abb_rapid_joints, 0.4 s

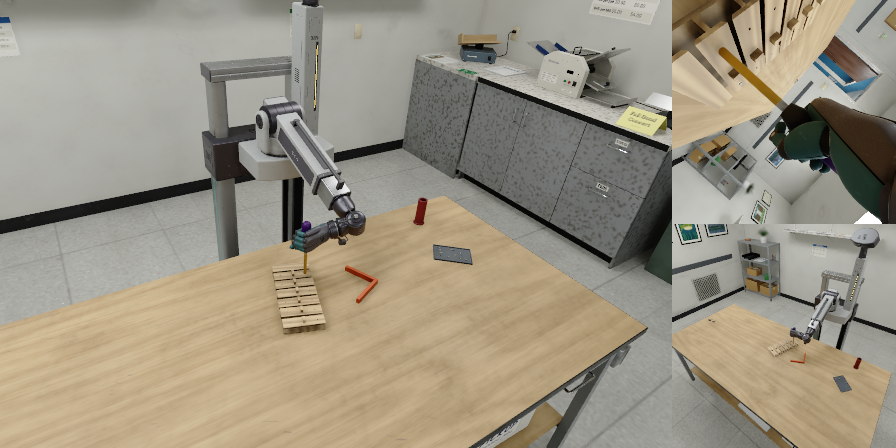R joints -4 69 67 -71 -104 21, 464 -169 918, -80 -59 -12, 60 -78 -19, 0, tips 35 65 102, 19 32 74, 5 29 74, -8 26 69, -21 28 68. Torso joints 675. Base. Camera 1591 -749 1815, -69 47 -55, 53 85 6
MoveAbsJ [-3.6,68.7,66.8,-71.1,-103.6,20.9], vmax, fine, tool0;
g_MoveTo 0.0;
Set_thumb [34.8,64.8,102.0];
Set_index [18.9,31.6,73.7];
Set_middle [5.4,28.9,73.9];
Set_ring [-8.4,26.1,68.5];
Set_little [-20.7,27.6,67.5];
Set_torso [675.0];
Set_base [0.0,0.0,0.0];

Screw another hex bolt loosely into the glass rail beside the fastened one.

MoveAbsJ [-3.7,68.4,68.9,-71.5,-103.8,20.7], vmax, fine, tool0;
Set_thumb [32.5,67.2,100.7];
Set_index [20.9,30.6,69.7];
Set_middle [5.4,28.7,73.7];
Set_ring [-8.2,26.5,62.9];
Set_little [-17.7,28.6,51.5];
